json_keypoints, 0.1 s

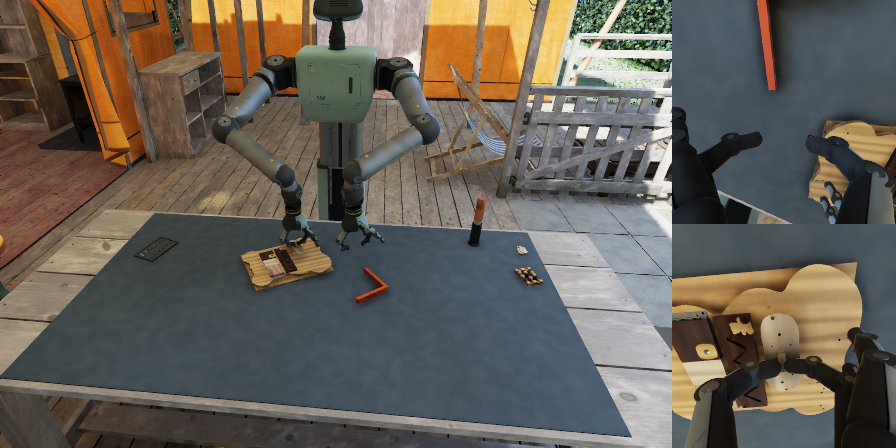R 443 -116 55, -1 2 -100, -50 86 3, 2, tips 0 -12 128, 23 78 145, 0 8 130, -23 78 145. L 496 116 99, -4 5 -100, 50 -87 -7, 44, tips 0 32 129, 23 -102 129, 0 -30 131, -23 -102 129. Base. Camera 1803 200 987, -85 -10 -52, -12 99 0
{"right": {"points": [445.1, -118.7, 175.0, 449.0, -125.5, 54.7, 437.8, -106.3, 55.3], "thumb": [0.0, -12.2, 128.3], "index": [23.0, 77.8, 144.8], "middle": [0.0, 7.7, 130.2], "ring": [-23.0, 77.9, 145.4]}, "left": {"points": [500.4, 109.6, 219.0, 511.8, 88.1, 97.2, 479.9, 143.9, 101.4], "thumb": [0.0, 31.9, 128.8], "index": [23.0, -102.4, 129.0], "middle": [0.0, -30.2, 130.9], "ring": [-23.0, -102.3, 129.1]}, "base": [0.0, 0.0, 0.000]}

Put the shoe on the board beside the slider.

{"right": {"points": [443.5, -122.0, 166.2, 446.8, -127.9, 45.9, 436.7, -110.6, 46.5], "thumb": [0.0, -8.2, 126.2], "index": [23.0, 78.2, 144.7], "middle": [0.0, 0.7, 126.2], "ring": [-23.0, 78.3, 145.0]}, "left": {"points": [500.5, 109.5, 219.0, 511.9, 88.0, 97.2, 479.9, 143.8, 101.3], "thumb": [0.0, 32.5, 128.7], "index": [23.0, -102.4, 128.9], "middle": [0.0, -30.3, 130.8], "ring": [-23.0, -101.7, 129.5]}}
